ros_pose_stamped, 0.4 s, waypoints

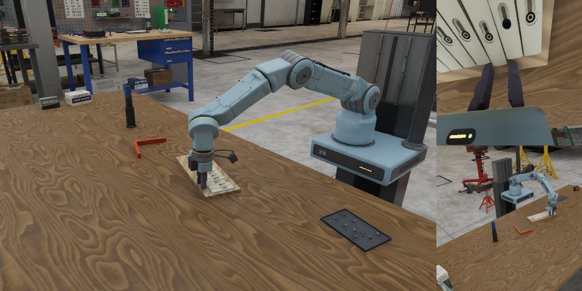R 732 -101 25, 1 -2 -100, 29 96 -1, 24. Base. Camera 1272 631 551, -58 -71 -40, -77 63 0
pose: {position: {x: 0.7316, y: -0.1015, z: 0.0249}, orientation: {x: 0.146, y: 0.989, z: -0.007, w: 0.008}}
gripper: {position: 0.0239}
base: {forward: 0.0000, left: 0.0000, turn_left: 0.000}

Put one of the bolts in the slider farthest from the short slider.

pose: {position: {x: 0.7349, y: -0.1031, z: 0.0256}, orientation: {x: 0.142, y: 0.990, z: -0.003, w: 0.005}}
gripper: {position: 0.0089}
base: {forward: 0.0000, left: -0.0002, turn_left: 0.000}
